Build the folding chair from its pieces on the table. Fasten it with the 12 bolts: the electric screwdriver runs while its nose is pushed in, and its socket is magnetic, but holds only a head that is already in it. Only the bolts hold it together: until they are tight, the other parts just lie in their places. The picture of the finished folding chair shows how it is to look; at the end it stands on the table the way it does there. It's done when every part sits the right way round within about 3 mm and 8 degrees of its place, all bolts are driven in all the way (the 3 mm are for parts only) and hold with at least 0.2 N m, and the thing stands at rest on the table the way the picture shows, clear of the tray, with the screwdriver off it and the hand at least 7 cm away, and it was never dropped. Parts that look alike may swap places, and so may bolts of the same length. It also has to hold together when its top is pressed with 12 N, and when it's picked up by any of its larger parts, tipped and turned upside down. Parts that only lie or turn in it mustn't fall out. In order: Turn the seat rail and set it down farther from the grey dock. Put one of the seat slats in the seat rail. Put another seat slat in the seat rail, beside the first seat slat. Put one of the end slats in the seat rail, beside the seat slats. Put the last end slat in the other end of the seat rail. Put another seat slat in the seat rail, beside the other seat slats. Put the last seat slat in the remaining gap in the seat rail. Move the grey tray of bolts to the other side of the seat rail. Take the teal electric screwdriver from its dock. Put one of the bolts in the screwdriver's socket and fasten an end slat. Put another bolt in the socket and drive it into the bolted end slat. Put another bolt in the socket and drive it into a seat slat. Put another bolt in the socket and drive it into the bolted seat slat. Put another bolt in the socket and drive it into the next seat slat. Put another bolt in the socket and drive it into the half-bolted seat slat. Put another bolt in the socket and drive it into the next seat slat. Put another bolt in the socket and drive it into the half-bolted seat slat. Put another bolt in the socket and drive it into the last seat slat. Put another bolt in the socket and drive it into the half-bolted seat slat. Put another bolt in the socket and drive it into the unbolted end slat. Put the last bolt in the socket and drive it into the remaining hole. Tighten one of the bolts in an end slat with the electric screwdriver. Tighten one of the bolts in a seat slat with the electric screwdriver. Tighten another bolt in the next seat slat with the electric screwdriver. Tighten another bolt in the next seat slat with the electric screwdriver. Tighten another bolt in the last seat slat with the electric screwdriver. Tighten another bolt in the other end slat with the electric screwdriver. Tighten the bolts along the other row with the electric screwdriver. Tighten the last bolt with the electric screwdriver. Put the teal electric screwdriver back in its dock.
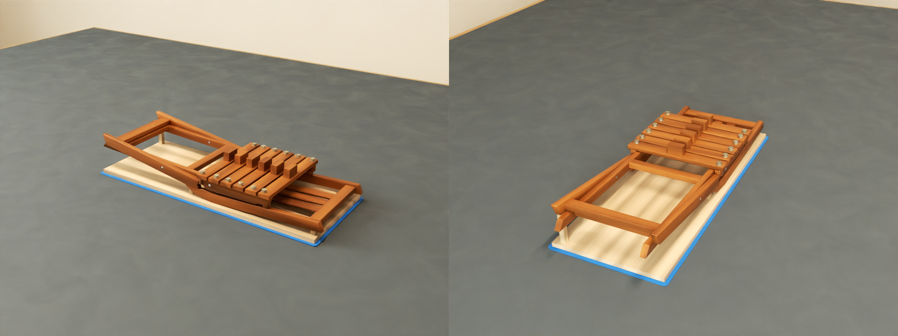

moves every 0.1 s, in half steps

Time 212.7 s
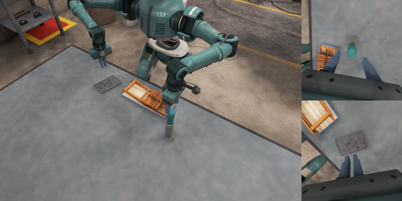C550 R432700486500600500416499445010e393634550 L523679391500600500445500417062e581632438

L502542498
L502550500
L502554500
L500552500
L500546500
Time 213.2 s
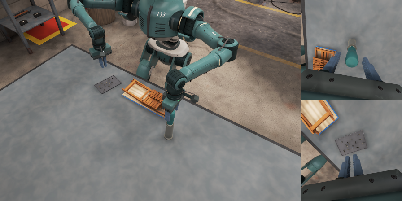C550 R432700486500600500416499445010e393634550 L524691391500600500445501417062e583637437

L500538500
L500530500
L500520500
L500510500
hold
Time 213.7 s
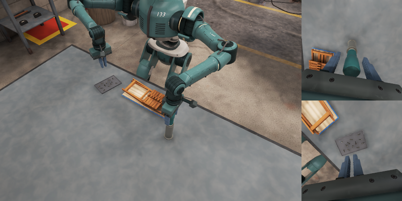C550 R432700486500600500416499445010e393634550 L524698391500600500445501417062e583639437

L500500500
L500500500500502500460
L500500500500502500460
L500500500500500500460
L500500500500500500460
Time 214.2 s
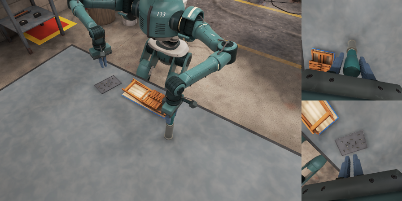C550 R432700486500600500416499445010e393634550 L524698391500600500444501417038e583639437

L500500500500500500461
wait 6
L500498500
L500490502
L500480502e498486502
L500462502
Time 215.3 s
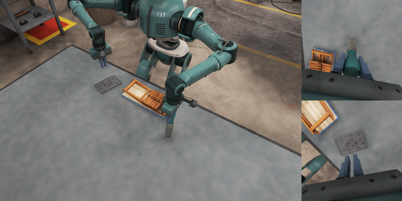C550 R432700486500600500416500445010e393634550 L524697391501600500444501417034e583638437

R500500500 L500446500
L498434500
L498426500
L500420500
L500422502
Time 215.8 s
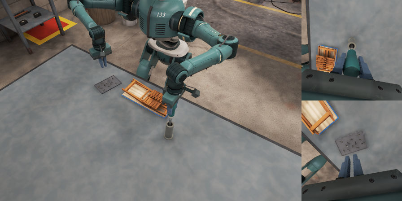C550 R432700486500600500416499445010e394634550 L524680391500600500444501417034e582632438

L493428505
L485436514
L471448527
L454462543e481474503
L439478557
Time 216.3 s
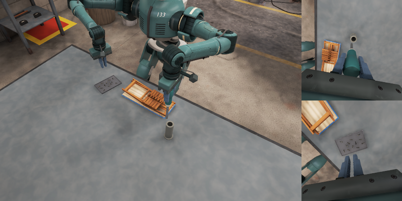C550 R432700486500600500416499445010e394634550 L518665396500600500444501417034e578626438

L428486567
L425492570
L423494572
L423494572
L422494574e449480503
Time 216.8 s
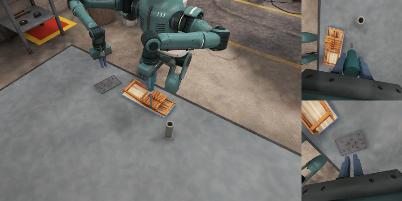C550 R432700486500600500416499445010e394634550 L498663414501600500444501417034e568622438

L422496574
L425496572
L430494563
L442496553
L461496538
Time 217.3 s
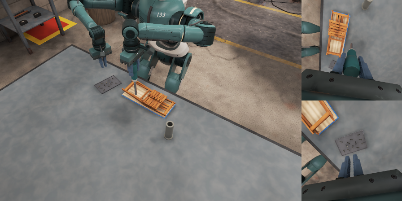C550 R432700486500600500416499445010e394634550 L480662431501600500444501417034e554619439

L476498524
L488498510
L495498503
hold
hold
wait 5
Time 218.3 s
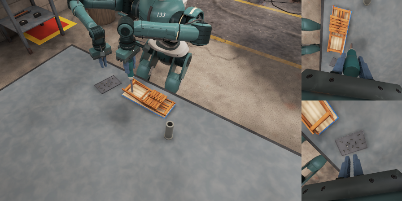C550 R432700486500600500416499445010e394634550 L477662434501600500444501417034e551618440

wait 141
R502504502
R503512509500502500500
R505526517
R510540526500504500500
R516556535500506500500
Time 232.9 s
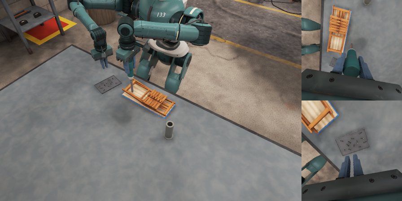C550 R433705489500600500415499447010e393637551 L477662434501600500444501417034e551618440

R519568542500508500500
R517578542e492530509
R514578537500506500500
R512570526
R507560517
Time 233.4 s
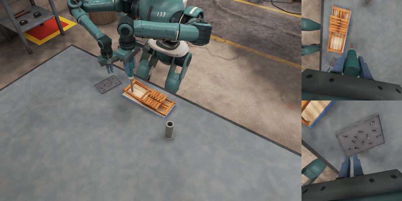C550 R437724499499600500413499451010e391645553 L477662434501600500444501417034e551618440

R505544509
R502528502
R500514500
R500506500
hold
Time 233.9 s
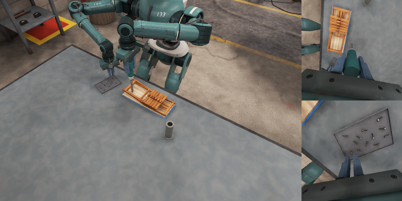C550 R438731500499600500413499451010e391649552 L477662434501600500444501417034e551618440

hold
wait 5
R500502500
R500506498500498500500
R500512498500496500500
R498518500500496500500
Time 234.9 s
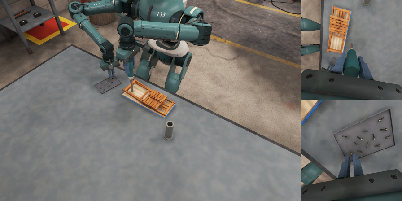C550 R438733499499600500414499450010e391649551 L477662434501600500444501417034e551618440

R498520500500496500500
R498518500
R500514500
hold
R500504500
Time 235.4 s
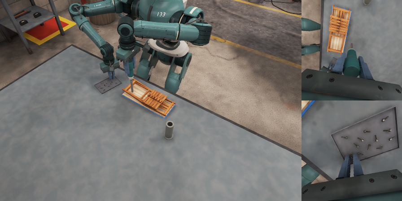C550 R438736499499600500414499449010e392651551 L477662434501600500444501417034e551618440

R500502500500500500490
hold
hold
hold
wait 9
R500496500 L502500498
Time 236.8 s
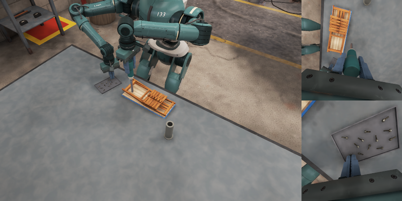C550 R438736499500600500414500448002e392652551 L477662434501600500444501417034e551618440

R500488500 L503504496
R503472496e500480498 L505508495
R506458489500500498500 L507510493
R513448472497498493500 L508512491
R522446455495494485500 L505512493
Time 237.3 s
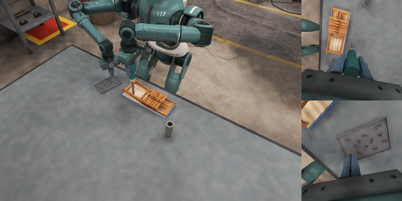C550 R440727495503600499415502448002e392647550 L478665433501600500444501417034e552619439

R532452434486486473500 L505508495
R543462418478480462500 L505504497
R551474407470476450500
R554480398463474443500
R557484394456474440500
